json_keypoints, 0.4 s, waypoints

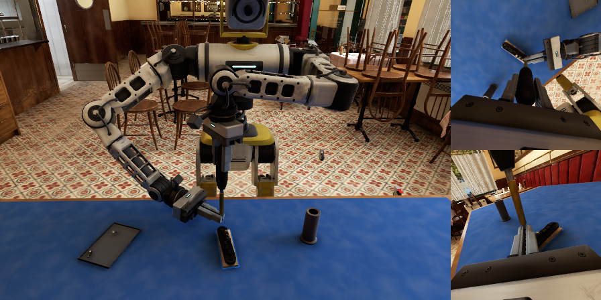R 392 -83 68, 50 86 -12, 86 -50 0, 4. L 398 -78 244, 0 0 -100, -86 -50 0, 31. Base. Camera 1024 -98 588, -90 4 -44, 4 100 2
{"right": {"points": [332.1, -185.8, 82.1, 381.9, -76.9, 67.8, 402.2, -88.8, 67.7]}, "left": {"points": [397.6, -77.1, 363.7, 375.4, -90.5, 243.8, 419.8, -64.7, 243.7]}, "base": [0.0, 0.0, 0.000]}

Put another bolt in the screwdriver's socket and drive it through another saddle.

{"right": {"points": [332.1, -185.7, 82.7, 380.9, -76.1, 68.9, 403.4, -89.3, 68.7]}, "left": {"points": [398.1, -76.6, 358.2, 389.5, -82.2, 238.2, 406.8, -72.1, 238.2]}, "base": [-0.1, 0.0, 0.000]}
